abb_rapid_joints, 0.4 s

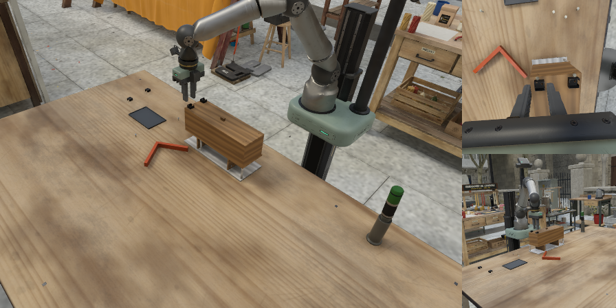R joints 11 34 -22 83 13 66 55, 561 -248 969, 0 0 -100, -100 -1 0, 25. Torso joints 457. Base. Camera 1250 606 1620, -57 -51 -65, -70 71 6
MoveAbsJ [11.1,33.7,-21.6,82.7,12.8,66.0,54.8], vmax, fine, tool0;
g_MoveTo 24.8;
Set_torso [457.1];
Set_base [0.0,0.0,0.0];

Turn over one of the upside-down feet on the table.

MoveAbsJ [11.2,33.7,-21.6,82.6,12.8,66.0,54.7], vmax, fine, tool0;
Set_base [0.9,-65.5,0.0];
